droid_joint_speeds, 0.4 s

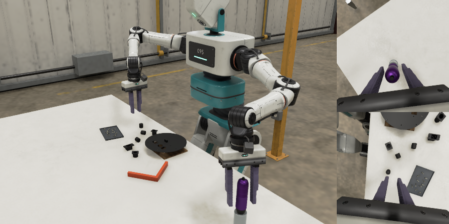R joints 104 54 -117 119 -90 72 -30, 391 -238 107, 0 0 -100, 100 5 0, 30. L joints 69 69 -63 57 -108 86 -127, 476 655 130, 7 16 -99, 92 -39 0, 62. Torso joints 353. Base. Camera 1081 1237 751, -48 -79 -38, -85 52 -2

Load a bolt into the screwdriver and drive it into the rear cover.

[0.00, 0.00, 0.00, 0.00, 0.00, 0.00, 0.00, 0.77, 0.00, -0.02, 0.00, -0.06, -0.01, -0.01, -0.03, 0.52, 0.000, 0.000, 0.000, 0.000]
